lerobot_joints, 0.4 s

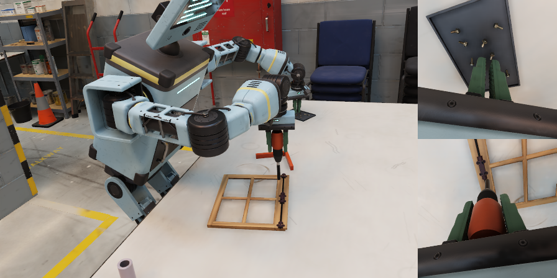R joints 112 19 -84 98 -92 95 156, 476 -39 196, 0 0 -100, -98 -22 0, 38. L joints 116 82 -121 68 -84 63 -72, 373 706 29, -6 9 -99, -85 -53 1, 8. Torso joints 418. Base. Camera 775 -1096 755, -41 81 -42, 91 41 -11
{"right_j1.pos": 112.4, "right_j2.pos": 19.2, "right_j3.pos": -84.0, "right_j4.pos": 97.8, "right_j5.pos": -92.2, "right_j6.pos": 95.3, "right_j7.pos": 155.8, "right_grip.pos": 34, "left_j1.pos": 116.2, "left_j2.pos": 82.2, "left_j3.pos": -121.3, "left_j4.pos": 68.1, "left_j5.pos": -83.7, "left_j6.pos": 63.5, "left_j7.pos": -72.3, "left_grip.pos": 7, "t1.pos": 417.7, "forward.pos": 0.0, "left.pos": 0.0, "turn_left.pos": 0.0}

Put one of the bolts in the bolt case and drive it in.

{"right_j1.pos": 112.5, "right_j2.pos": 19.3, "right_j3.pos": -83.9, "right_j4.pos": 97.8, "right_j5.pos": -92.1, "right_j6.pos": 95.5, "right_j7.pos": 156.2, "right_grip.pos": 0, "left_j1.pos": 116.1, "left_j2.pos": 82.3, "left_j3.pos": -121.4, "left_j4.pos": 68.2, "left_j5.pos": -83.8, "left_j6.pos": 63.3, "left_j7.pos": -72.2, "left_grip.pos": 8, "t1.pos": 417.8, "forward.pos": -0.2, "left.pos": 0.0, "turn_left.pos": 0.0}
